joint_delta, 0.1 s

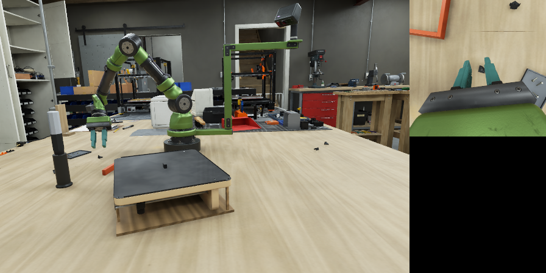R joints 55 35 -44 118 38 82 8, 104 -343 62, 54 12 -83, 20 -98 -1, 32. Camera 1141 149 301, -98 -4 -20, -3 100 -3

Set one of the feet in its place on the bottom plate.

R508548488498538517443501
